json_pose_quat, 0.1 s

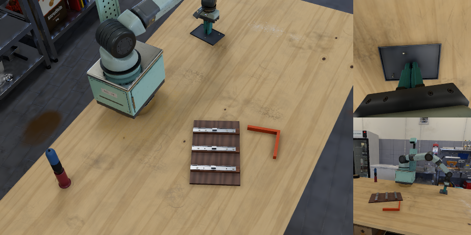R 77 550 18, -1 -9 -100, -100 6 0, 6. Camera 917 -1001 1465, -37 53 -77, 86 51 -6
{"arm": {"position": [0.077, 0.550, 0.018], "rotation": [0.032, 0.686, -0.727, 0.029], "gripper": 0.006}}

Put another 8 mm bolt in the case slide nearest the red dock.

{"arm": {"gripper": 0.003}}
